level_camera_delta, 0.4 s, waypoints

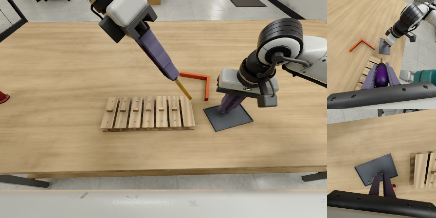R 215 383 270, 3 99 14, -97 0 23, 11. L 12 209 261, 55 84 0, 44 -29 -85, 31. Base. Camera 413, 0 82 58, 100 0 0

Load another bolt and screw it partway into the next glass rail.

R502493511524500493500 L500499500500500500469 B500500500
